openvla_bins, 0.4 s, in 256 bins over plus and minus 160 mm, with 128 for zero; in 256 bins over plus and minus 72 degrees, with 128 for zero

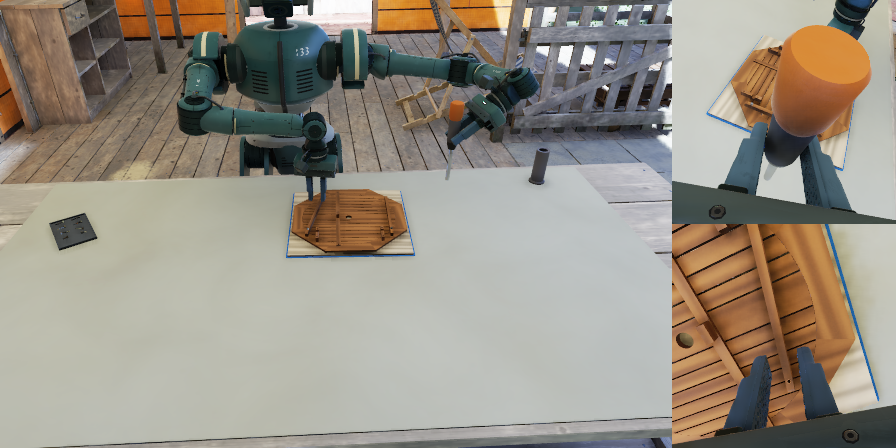R -53 -79 1446, 2 83 56, -99 -8 15, 24. L 300 -223 1316, -78 60 20, -21 -55 81, 29. Base. Camera 793, -1 -83 -55

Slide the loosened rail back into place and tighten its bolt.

128 135 133 127 129 128 55 128 128 128 128 128 128 0 128 128 128
